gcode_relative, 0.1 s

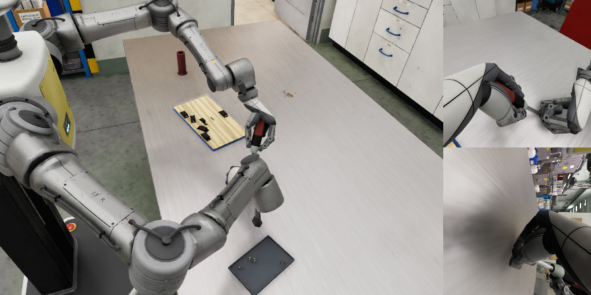R 614 -204 10, 53 53 -67, -70 71 1, 0, tips 19 44 122, 20 57 123, 7 48 70, -11 46 62. L 662 -149 104, -41 -43 -80, -89 36 27, 19, tips 15 -30 134, 26 -66 135, 7 -66 135, -11 -47 60. Base. Camera 327 -848 794, 22 70 -67, 95 -30 0

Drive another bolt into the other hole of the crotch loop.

T1 G91 G1 X0.0 Y0.0 Z0.0 A0.0 B0.0 C0.0 S0.2
T2 G91 G1 X-0.4 Y-0.4 Z-1.1 A0.0 B0.0 C0.0 S4.2
